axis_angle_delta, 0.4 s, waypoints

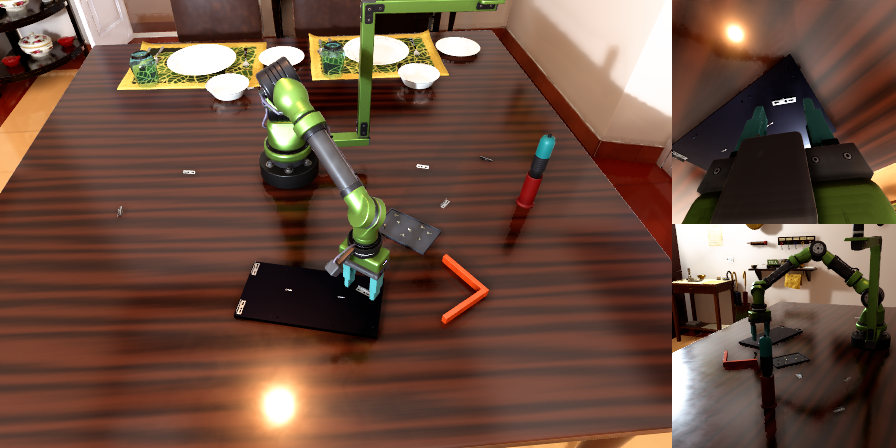R 472 152 40, 1 0 -100, 63 77 0, 54. Camera 1111 41 865, -71 6 -70, 9 100 0

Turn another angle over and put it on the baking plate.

position: -0.3 0.3 -0.5; gripper: 4.6
